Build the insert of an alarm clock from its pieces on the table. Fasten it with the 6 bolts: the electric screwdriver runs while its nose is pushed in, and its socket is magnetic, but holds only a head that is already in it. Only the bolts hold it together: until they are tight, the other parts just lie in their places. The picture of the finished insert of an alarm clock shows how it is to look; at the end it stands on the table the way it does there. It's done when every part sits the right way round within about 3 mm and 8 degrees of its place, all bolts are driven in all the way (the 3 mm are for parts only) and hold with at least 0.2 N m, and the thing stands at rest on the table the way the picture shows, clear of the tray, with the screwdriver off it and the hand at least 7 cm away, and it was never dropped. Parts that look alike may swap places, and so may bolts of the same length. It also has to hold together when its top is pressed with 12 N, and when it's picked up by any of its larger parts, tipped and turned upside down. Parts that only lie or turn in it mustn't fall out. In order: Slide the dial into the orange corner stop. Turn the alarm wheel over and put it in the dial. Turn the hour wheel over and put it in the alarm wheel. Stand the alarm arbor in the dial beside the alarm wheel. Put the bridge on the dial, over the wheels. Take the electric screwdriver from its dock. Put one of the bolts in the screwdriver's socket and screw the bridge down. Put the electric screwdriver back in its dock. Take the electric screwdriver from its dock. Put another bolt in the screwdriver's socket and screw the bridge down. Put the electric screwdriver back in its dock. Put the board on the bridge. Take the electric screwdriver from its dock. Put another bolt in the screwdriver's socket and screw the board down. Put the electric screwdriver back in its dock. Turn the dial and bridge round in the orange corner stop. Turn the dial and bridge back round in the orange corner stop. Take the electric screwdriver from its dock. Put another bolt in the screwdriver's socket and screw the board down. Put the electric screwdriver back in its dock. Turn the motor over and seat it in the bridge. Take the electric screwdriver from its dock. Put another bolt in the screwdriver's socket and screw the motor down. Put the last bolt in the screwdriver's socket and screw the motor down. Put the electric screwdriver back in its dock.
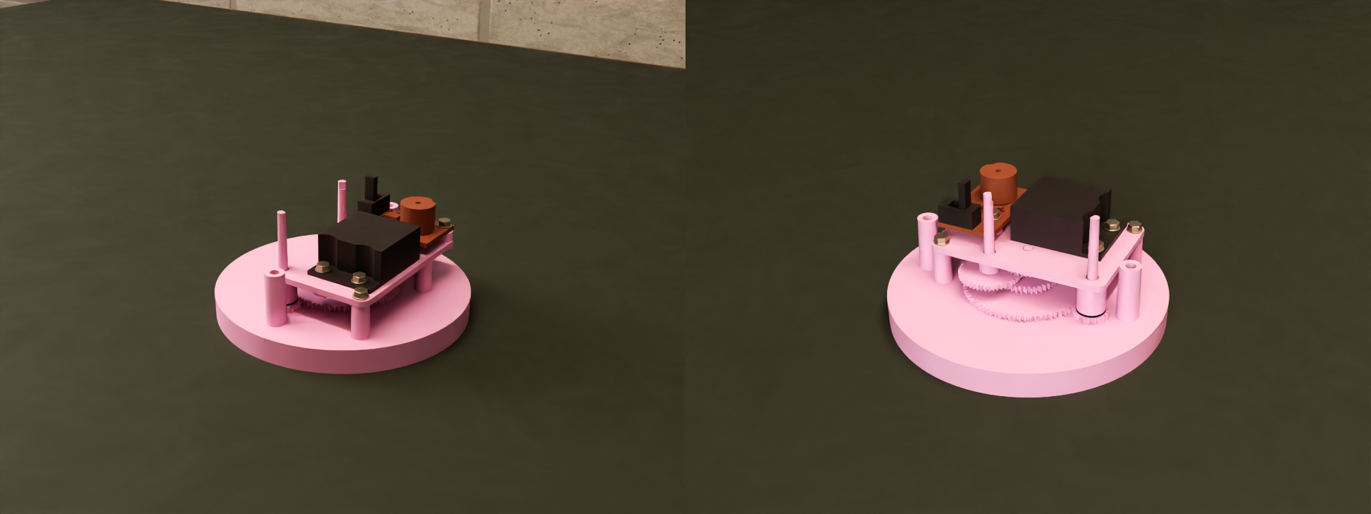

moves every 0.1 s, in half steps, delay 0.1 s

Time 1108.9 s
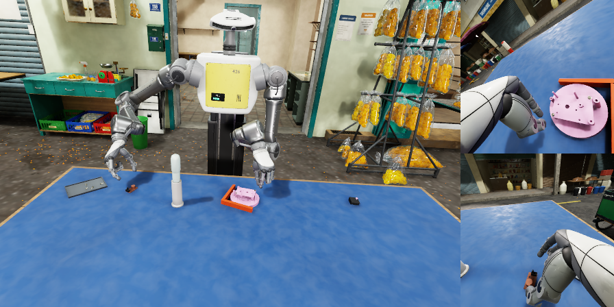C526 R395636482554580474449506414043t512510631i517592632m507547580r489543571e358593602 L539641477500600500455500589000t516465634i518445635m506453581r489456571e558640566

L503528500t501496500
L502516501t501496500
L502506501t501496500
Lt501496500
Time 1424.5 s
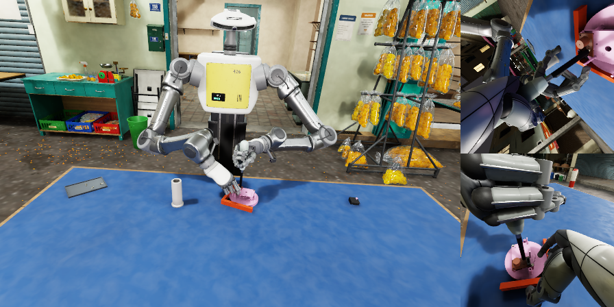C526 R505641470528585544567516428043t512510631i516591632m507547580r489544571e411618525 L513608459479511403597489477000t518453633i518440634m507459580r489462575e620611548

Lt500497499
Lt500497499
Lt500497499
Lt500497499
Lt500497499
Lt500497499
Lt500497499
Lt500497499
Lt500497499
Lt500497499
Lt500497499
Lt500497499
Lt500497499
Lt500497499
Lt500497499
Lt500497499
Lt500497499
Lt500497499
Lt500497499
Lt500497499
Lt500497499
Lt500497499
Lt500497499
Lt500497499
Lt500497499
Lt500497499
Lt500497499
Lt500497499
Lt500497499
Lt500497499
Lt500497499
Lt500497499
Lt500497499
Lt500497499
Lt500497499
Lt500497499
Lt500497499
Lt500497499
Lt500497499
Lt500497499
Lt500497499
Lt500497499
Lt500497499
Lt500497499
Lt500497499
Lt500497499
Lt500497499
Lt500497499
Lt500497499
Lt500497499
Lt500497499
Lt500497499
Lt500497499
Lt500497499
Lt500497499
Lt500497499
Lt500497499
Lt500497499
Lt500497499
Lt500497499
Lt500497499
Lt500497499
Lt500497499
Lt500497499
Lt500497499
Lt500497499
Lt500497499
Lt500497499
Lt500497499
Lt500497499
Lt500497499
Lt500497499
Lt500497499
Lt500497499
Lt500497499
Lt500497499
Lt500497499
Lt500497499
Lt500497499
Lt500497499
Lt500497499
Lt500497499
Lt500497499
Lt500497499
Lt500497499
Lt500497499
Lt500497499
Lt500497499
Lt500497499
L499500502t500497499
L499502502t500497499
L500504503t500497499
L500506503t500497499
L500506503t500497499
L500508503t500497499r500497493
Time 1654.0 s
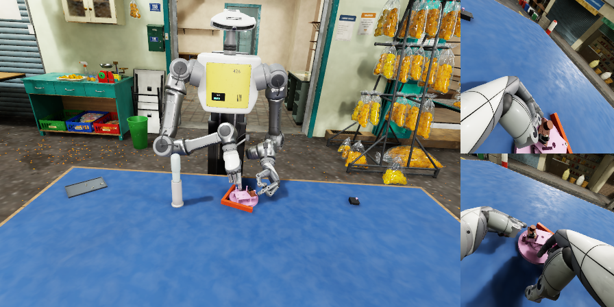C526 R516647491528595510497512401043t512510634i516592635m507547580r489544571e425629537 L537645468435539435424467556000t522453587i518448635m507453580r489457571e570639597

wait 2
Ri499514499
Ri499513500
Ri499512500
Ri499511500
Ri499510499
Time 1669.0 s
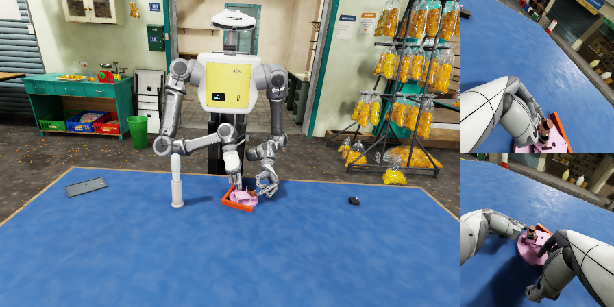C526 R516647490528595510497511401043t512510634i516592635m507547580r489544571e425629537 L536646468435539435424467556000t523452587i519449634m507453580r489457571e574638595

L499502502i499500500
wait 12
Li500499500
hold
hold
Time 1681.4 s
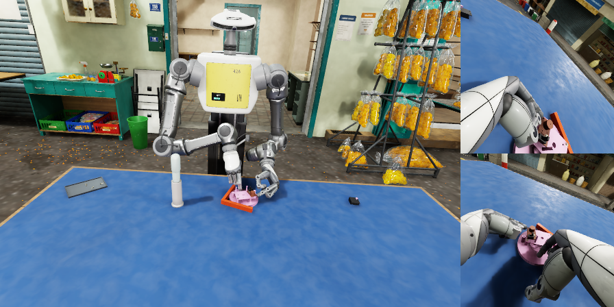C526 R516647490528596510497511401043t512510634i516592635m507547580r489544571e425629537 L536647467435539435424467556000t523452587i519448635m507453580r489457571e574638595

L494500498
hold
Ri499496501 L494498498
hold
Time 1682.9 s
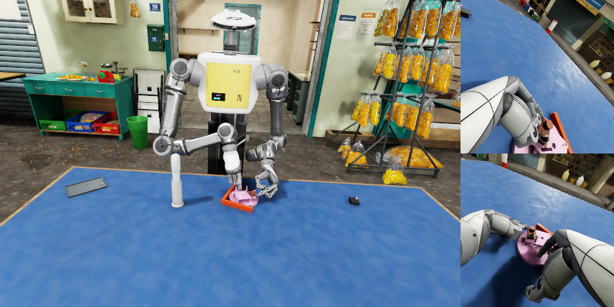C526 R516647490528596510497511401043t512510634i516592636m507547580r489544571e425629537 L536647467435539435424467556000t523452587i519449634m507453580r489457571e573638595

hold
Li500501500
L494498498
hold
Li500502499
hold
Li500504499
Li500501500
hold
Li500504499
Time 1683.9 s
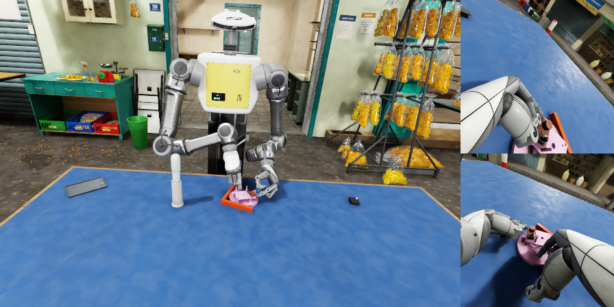C526 R516647490528596510497511401043t512510634i516592636m507547580r489544571e425629537 L536647467435539435424467556000t523452587i518446635m507453580r489457571e573638595

hold
Ri499497500 Li500505498
hold
Li501505498
Li501506498
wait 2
Li500504498
hold
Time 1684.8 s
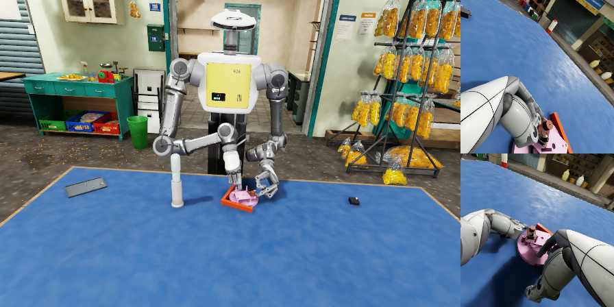C526 R516647490528596510497511401043t512510634i516592635m507547580r489544571e425629537 L536647467435539435424467556000t523452587i519449634m507453580r489457571e573638595

Li500503499
Li500501500
Li500502499
Li500504498
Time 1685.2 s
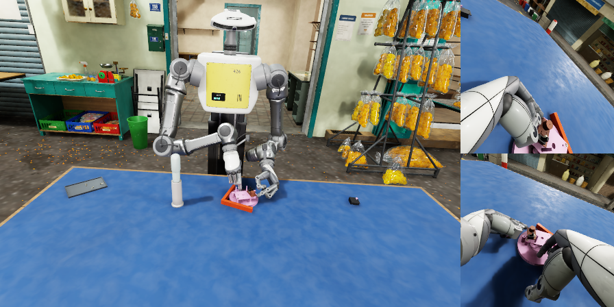C526 R516647490528596510497511401043t512510634i516592635m507547580r489544571e425629537 L536647467435539435424467556000t523452587i518448635m507453580r489457571e573638595

hold
Ri499496501
Li500505498
hold
Li501505498
Ri499496500
Li501505498
Li501505498
Li501506498
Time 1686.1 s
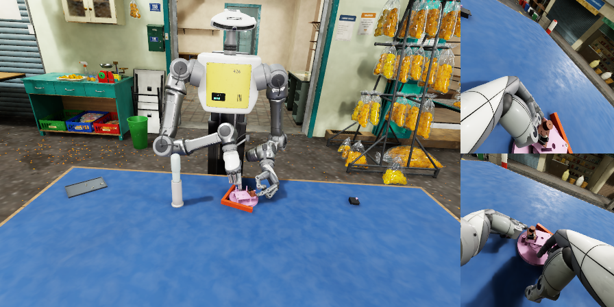C526 R516647490528596510497511401043t512510634i516591635m507547580r489544571e425629537 L536647467435539435424467556000t523452587i519451633m507453580r489457571e573638595

Li501506498
Li501507497
Li501505497
Li501504498
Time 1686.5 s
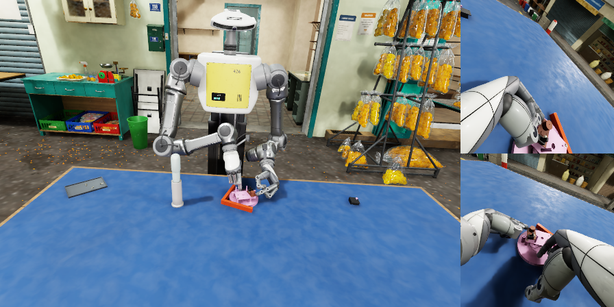C526 R516647490528596510497511401043t512510634i516591635m507547580r489544571e425629537 L536647467435539435424467556000t523452587i519454632m507453580r489457571e573638595

Li500502499
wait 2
Li500503498
hold
Li501504498
Li500503499
Li500504499
Li501505498
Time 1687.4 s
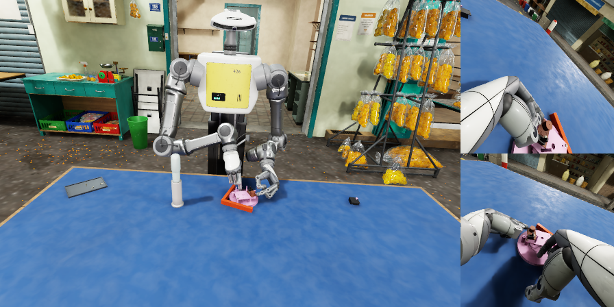C526 R516647490528596510497511401043t512510634i516592635m507547580r489544571e425629537 L536647467435539435424467556000t523452587i519453632m507453580r489457571e573638595

Li501506497
hold
hold
Ri500497501
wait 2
Ri500497500 Li501506497
Li501507497
hold
Ri499497500
hold
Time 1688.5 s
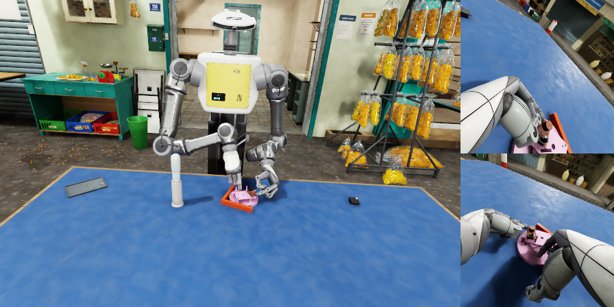C526 R516647490528596510496511401043t512510634i516592635m507547580r489544571e425629537 L536647467435539435424467556000t523452587i520454632m507453580r489457571e573638594

hold
hold
Ri499497501
Li501506497
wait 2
L496500502i501505497
L495500504
L494498508
L494496508i501506497
L494496505i501507497
L494498505i501507497e508498499
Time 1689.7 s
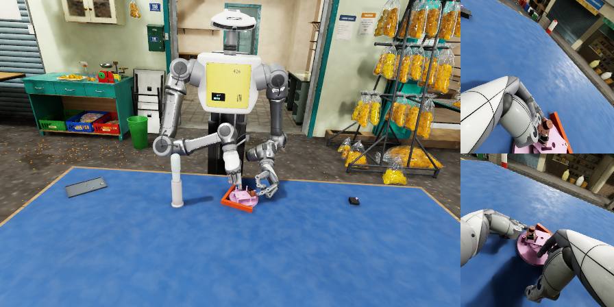C526 R516647490528596510497511401043t512510634i516591636m507547580r489544571e425629537 L536646467435539435424467556000t523452587i519451633m507453580r489457571e573638595

L492498504i502508496
Li502510496e512498494
L493500500i502509496
L491498499i501510496
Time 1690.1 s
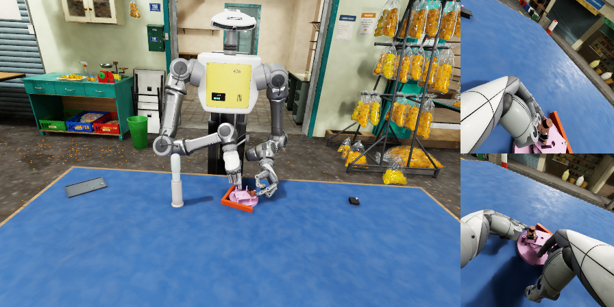C526 R516647490528596510497511401043t512510634i516591636m507547580r489544571e425629537 L536646468435539435424467556000t523452587i520449634m507453580r489457571e575638595

Li501512495
L488498499i501513494
Li501512494
Li501510495
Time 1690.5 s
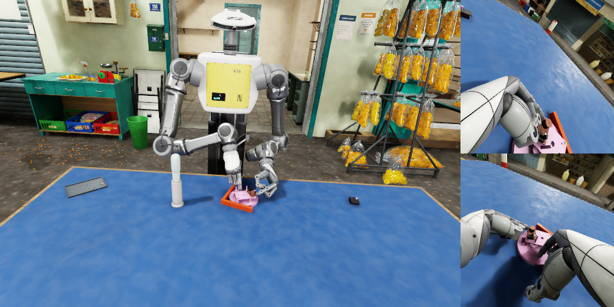C526 R516647490528596510496511401043t512510634i516592636m507547580r489544571e425629537 L536646467435539435424467556000t523452587i520451634m507453580r489457571e575638594

Li502511495
Li503513494
hold
hold
Ri500498500 Li503512494
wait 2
L490500503500502503500i503513494
hold
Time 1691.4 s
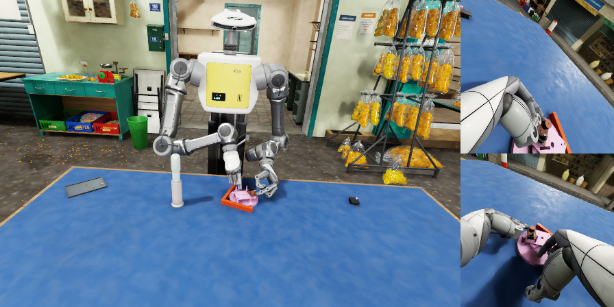C526 R516647490528596510496511401043t512510634i516592635m507547580r489544571e425629537 L536646467435539435424467556000t523452587i519451633m507453580r489457571e575638594

hold
Ri499498501 Li503512494
hold
hold
Li503513494
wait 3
Li502512494
hold
hold
Li501511495
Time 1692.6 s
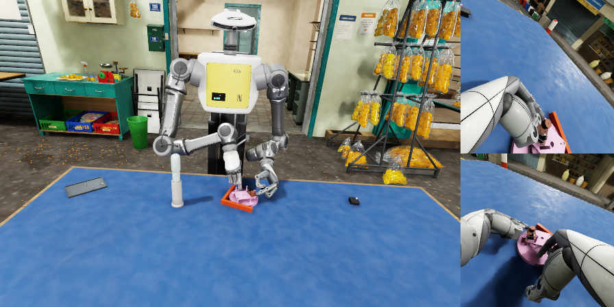C526 R516647490528596510496511401043t512510634i516591636m507547580r489544571e425629537 L535646467434538435424467556000t523452587i521451633m507453580r489457571e575638594

Li501513494
Li501511495
hold
Li502510495
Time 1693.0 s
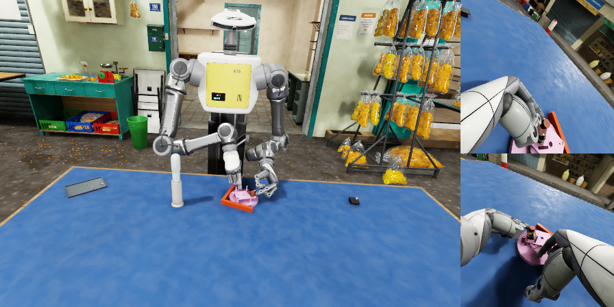C526 R516647490528596510496511401043t512510634i516591636m507547580r489544571e425629537 L535646467434538435424467556000t523452587i519451633m507453580r489457571e575638594

hold
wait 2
Li501513494
Li500511495
L493502503i502512494
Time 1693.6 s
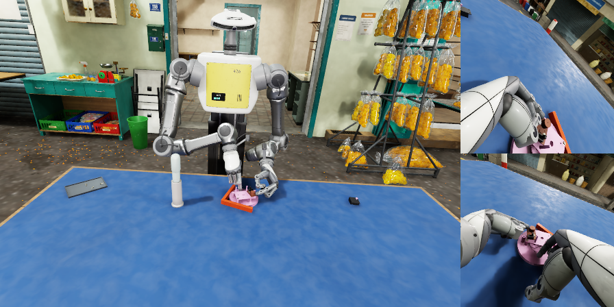C526 R516647490528596510496511401043t512510634i516591636m507547580r489544571e425629537 L535646467434538435424467556000t523452587i520451634m507453580r489457571e575638594

Ri499499500 Li502512495
hold
Li503512494
Li502510495
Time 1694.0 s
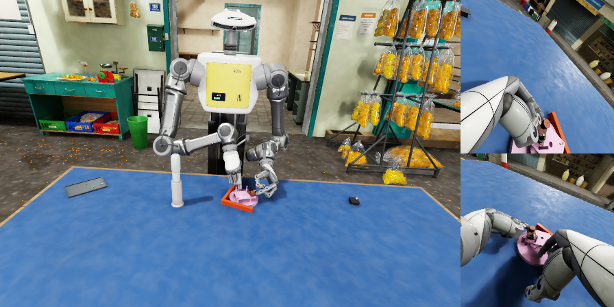C526 R516647490528596510496511401043t512510634i516591635m507547580r489544571e425629537 L535646467434538435424467556000t523452587i519452633m507453580r489457571e575638594

Li502509495
hold
hold
Li500511495
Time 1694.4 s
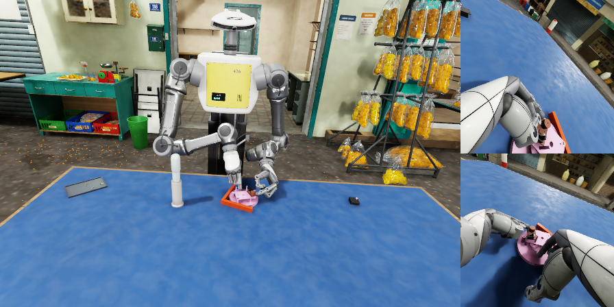C526 R516647490528596510497511401043t512510634i516592635m507547580r489544571e425629537 L535646467435538435424467556000t523452587i521451633m507453580r489457571e575638594

Li499510496
Li500511495
hold
Li501510495
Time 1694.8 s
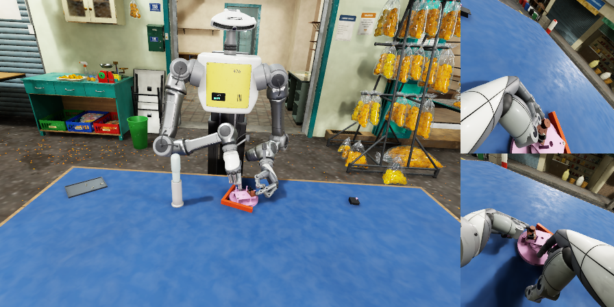C526 R516647490528596510497511401043t512510634i516592635m507547580r489544571e425629537 L535646467434538435424467556000t523452587i520451634m507453580r489457571e575638594

hold
hold
hold
hold
hold
hold
Ri500499501
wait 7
Ri499499501
hold
hold
Ri499499500
hold
hold
hold
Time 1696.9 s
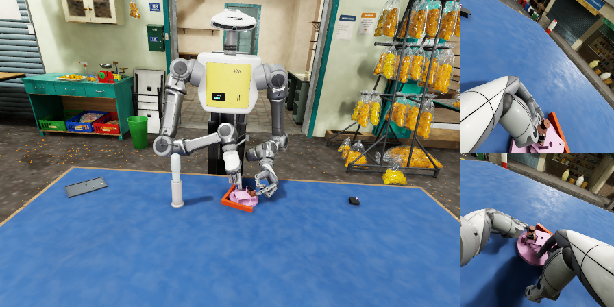C526 R516647490528596510496511401043t512510634i516592635m507547580r489544571e425629537 L535646467434538435424467556000t523452587i519451633m507453580r489457571e575638594

hold
hold
hold
hold
Ri499500500
hold
hold
hold
hold
hold
hold
hold
hold
hold
hold
hold
hold
hold
hold
hold
hold
hold
hold
hold
hold
Ri500499500
hold
hold
hold
Ri499499501
hold
hold
hold
hold
Ri499499501
hold
hold
hold
hold
hold
hold
hold
hold
Ri499500500
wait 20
Ri500499500
hold
hold
hold
hold
hold
hold
hold
hold
hold
Ri499500501
hold
hold
hold
hold
hold
hold
hold
hold
hold
hold
hold
Ri499500500
hold
hold
hold
hold
hold
hold
hold
hold
hold
Ri499499501
hold
hold
hold
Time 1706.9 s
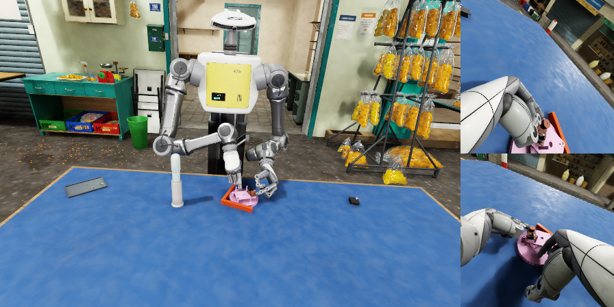C526 R516647490528596510497511401043t512510634i516592635m507547580r489544571e425629537 L535646467434538435425467556000t523452587i519451633m507453580r489457571e575638594

hold
hold
hold
hold
Ri499500500
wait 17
L495502507
L497500508
L501498506
L505498506
L507498507
L505500506
L504502505
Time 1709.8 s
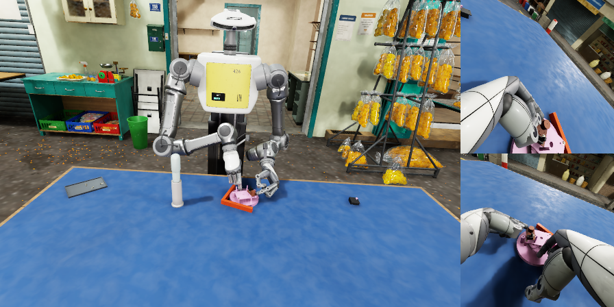C526 R516647490528595510497511401043t512510634i516591635m507547580r489544571e425629537 L536646467434538435425466556000t523452587i519452633m507453580r489457571e576638595

L504502505
L502502504
L500502503
L498502503
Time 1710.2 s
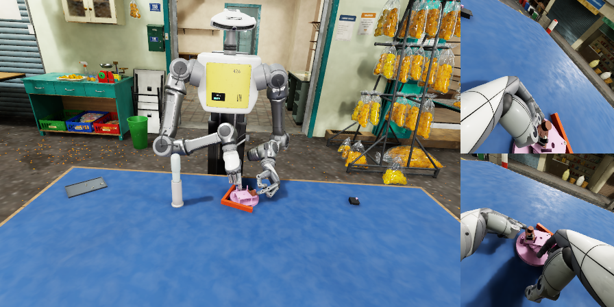C526 R516647490528595510497511401042t512510634i516591635m507547580r489544571e425629537 L537646468434538435425466557000t523452587i520454632m507453580r489457571e577638595

Ri499502501
hold
Ri499502500
hold
Ri499503500
hold
hold
hold
Ri498503500
hold
hold
Ri498504500
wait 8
Ri499504501
hold
hold
Ri499505500
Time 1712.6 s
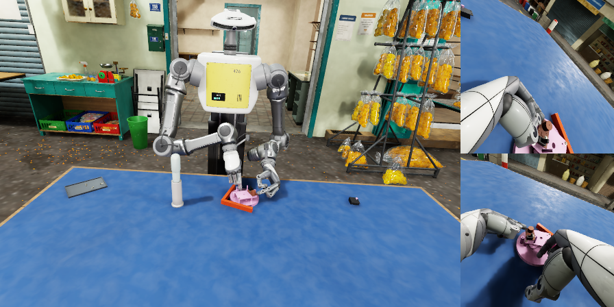C526 R516647490528595510497511401043t512510634i516591636m507547580r489544571e425629537 L537646468434538435425466556000t523452587i520454632m507453580r489457571e577638595

hold
hold
hold
hold
Ri499506499
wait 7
Ri498505501
hold
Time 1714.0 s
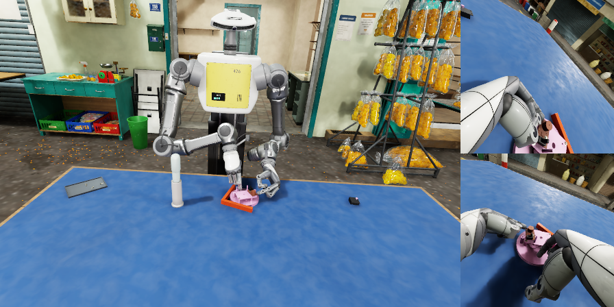C526 R516647490528595510497512401043t512510634i516591635m507547580r489544571e425629537 L537646468434538435425466556000t523452587i520454632m507453580r489457571e577638595

hold
hold
hold
Ri499506500
hold
hold
hold
hold
hold
hold
Ri498507500
hold
hold
hold
Ri499507499
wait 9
Ri498507501
hold
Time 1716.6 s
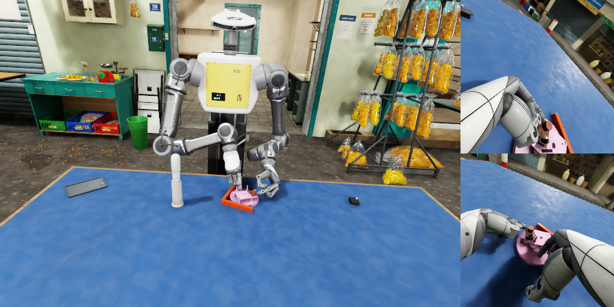C526 R516647491528595510497512401043t512510634i516592635m507547580r489544571e425629537 L537646468434538435425466556000t523452587i520454632m507453580r489457571e577638595

hold
hold
hold
Ri499507499
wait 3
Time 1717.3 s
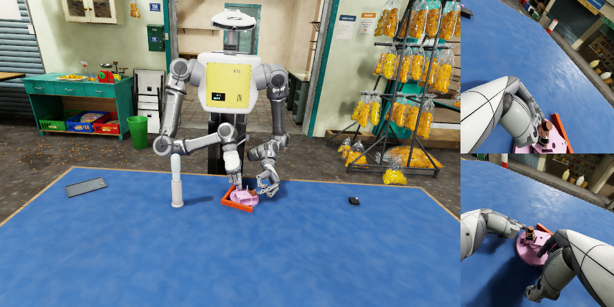C526 R516647491528595510497511401043t512510634i516591635m507547580r489544571e425629537 L537646468434538435425466556000t523452587i520454632m507453580r489457571e577638595

Ri499507500
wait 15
Ri498508500
hold
hold
hold
hold
hold
hold
hold
hold
hold
Ri499507500
hold
hold
hold
hold
hold
hold
hold
hold
Ri499508500
hold
hold
hold
hold
hold
hold
hold
hold
hold
hold
hold
Ri498508499
hold
hold
hold
hold
hold
Ri499507500
hold
hold
hold
hold
hold
Ri499507501
hold
hold
hold
hold
L499500502
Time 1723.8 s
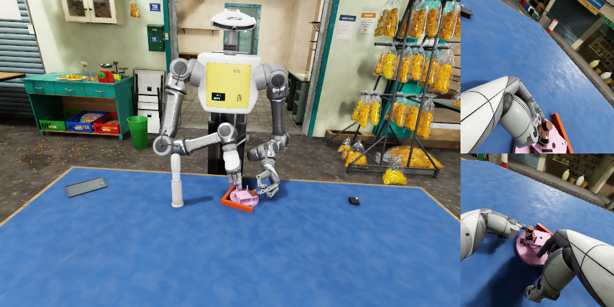C526 R516647491528596510497511401043t512510634i516591636m507547580r489544571e425629537 L537646468434538435425466556000t523452587i520454632m507453580r489457571e577638595

Ri499508499 L499498502
L498494503
L498492506
L500490507
L503490510
Ri498508500 L505494511
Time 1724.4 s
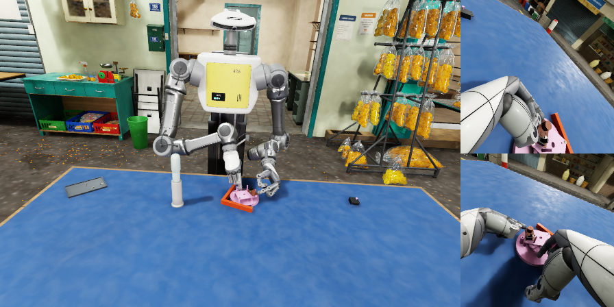C526 R516647491528595510497512401043t512510634i517591635m507547580r489544571e425629537 L537646469434539435425466556000t523452587i519453633m507453580r489457571e577637596

Ri498506500 L506500509i498494503
L503504507i498491504
L500506503i498491504
Ri498505500 L499506502i499495502
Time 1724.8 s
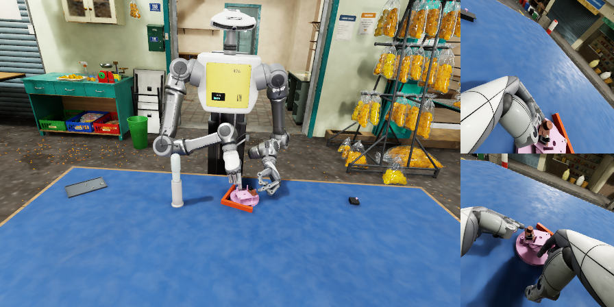C526 R516647491528595510497512401043t512510634i516593635m507547580r489544571e425629537 L538645470434538435425466557000t523452587i519453633m507453580r489457571e578637598

L497506500e504500498
L497504498
hold
hold
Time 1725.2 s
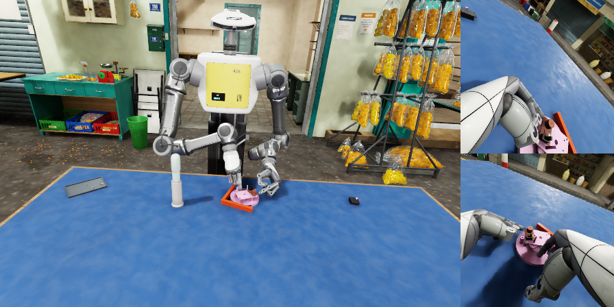C526 R516647491528595510497512401043t512510634i516592635m507547580r489544571e425629537 L538646470434538435425466557000t523452587i519448635m507453580r489457571e578637598

Ri499505500 L497498500
hold
hold
Ri498504500
L500500500
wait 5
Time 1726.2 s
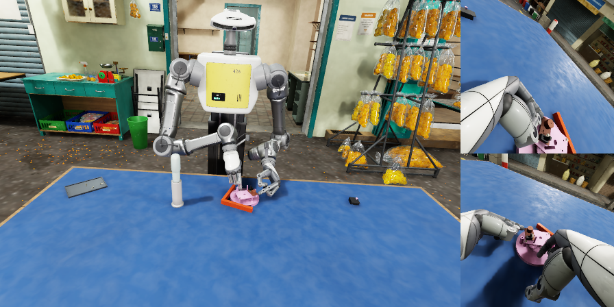C526 R516647490528595510497512401043t512510634i516592635m507547580r489544571e425629537 L538646470434538435425466557000t523452587i519448635m507453580r489457571e578637597

hold
hold
hold
hold
Ri499503500
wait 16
Ri498503500
hold
hold
hold
hold
Ri498502500
hold
hold
hold
hold
Ri499502500
hold
hold
hold
hold
hold
hold
Ri498502501
hold
hold
hold
hold
hold
hold
hold
hold
hold
hold
hold
hold
Ri499503500
hold
hold
hold
hold
hold
hold
Ri498502500
hold
hold
Ri499502500
hold
hold
Ri498502500
hold
hold
hold
hold
hold
hold
hold
Ri499502500
hold
hold
hold
hold
hold
L499500502
Ri498502501 L498500503
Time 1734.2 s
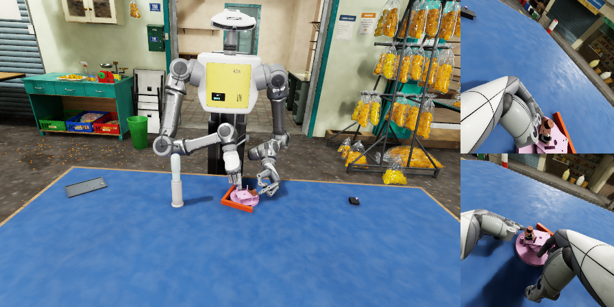C526 R516647490528595510497512401043t512510634i516592635m507547580r489544571e425629537 L538646470434538435425466557000t523452587i519448635m507453580r489457571e578637597

hold
hold
L497500500
hold
L498498499
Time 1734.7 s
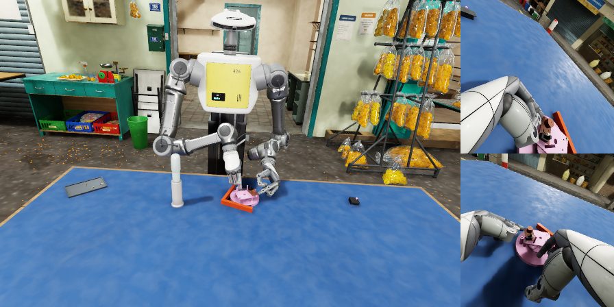C526 R516647490528595510497512401043t512510634i516592636m507547580r489544571e425629537 L538647471434538435425466557000t523452587i519448635m507453580r489457571e577637598

L497498498
L495500497
hold
L494500498
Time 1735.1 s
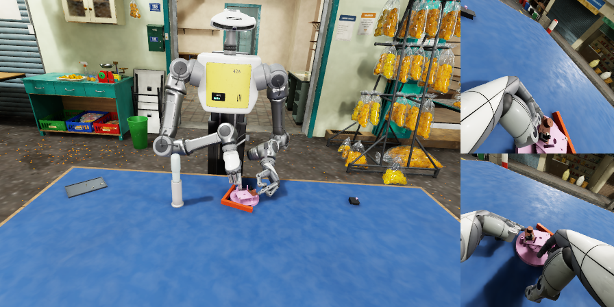C526 R516647490528595510497511401043t512510634i516592636m507547580r489544571e425629537 L537647470434538435425466557000t523452587i519448635m507453580r489457571e577637597

Ri499502500 L492500497
L492500497
L492498494
L490498493
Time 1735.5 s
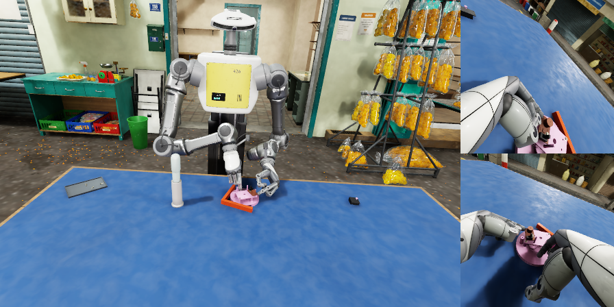C526 R516647491528596510497511401043t512510634i516592635m507547580r489544571e425629537 L537647470434538435425466556000t523452587i518448635m507453580r489457571e577637597

hold
L494502498
hold
hold
Li500498501
Ri499501500
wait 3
